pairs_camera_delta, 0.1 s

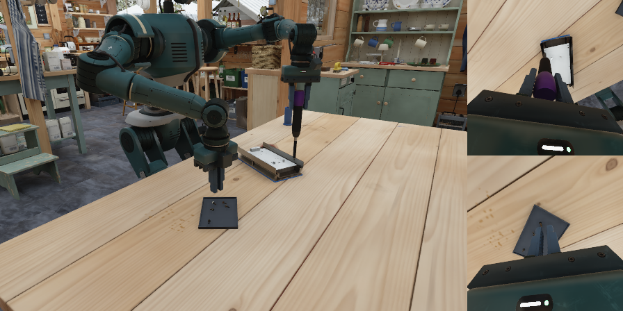R -46 84 838, -2 90 44, 74 -29 61, 9. L 205 -160 984, 0 93 36, -100 3 -7, 35. Base. Camera 436, 0 -93 -36

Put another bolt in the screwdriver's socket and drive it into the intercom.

R: position x=+0 y=+13 z=-5 rotation rx=-4.5 ry=-2.9 rz=-2.2 grip=+1 | L: position x=+0 y=-1 z=+0 grip=-35 | base forward=+0 left=+0 turn_left=+0.0
